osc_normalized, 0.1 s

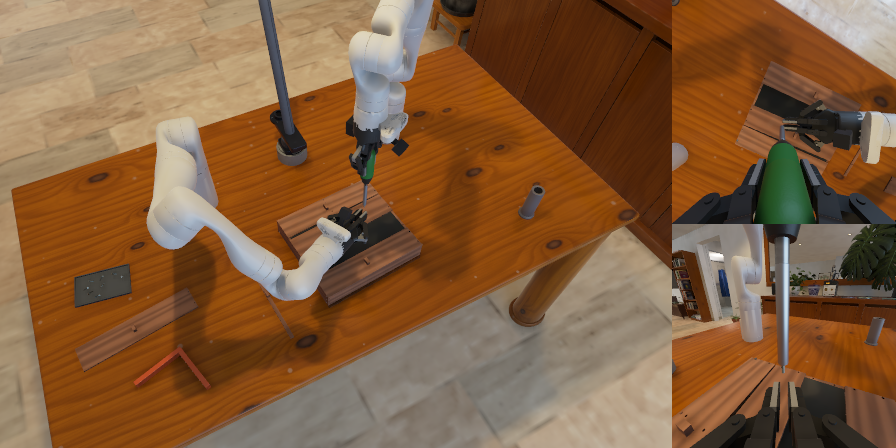R 407 28 887, -49 84 -25, 87 50 0, 8. L 392 47 1081, 1 -1 -100, 50 -87 1, 39. Camera 1078 -391 1966, -51 27 -82, 45 89 1

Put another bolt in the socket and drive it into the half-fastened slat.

[0.005, -0.038, 0.001, -0.025, -0.003, -0.007, 0.79, -0.060, 0.049, -0.003, 0.000, 0.000, 0.000, 1.00]
